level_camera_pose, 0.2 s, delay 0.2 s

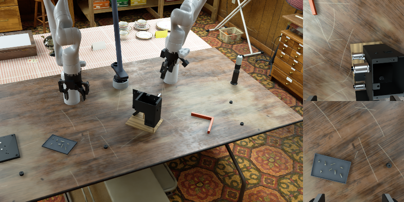R -312 935 1307, 1 100 0, 99 -1 -11, 70. L 124 903 1505, -15 99 3, -48 -5 -87, 85. Camera 1211, 3 58 81, 100 -5 0
R422734577501600500599499489070 L531726626485599503452495413085

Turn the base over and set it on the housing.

R400745570500600500594500465070 L521727620478597502477497403085
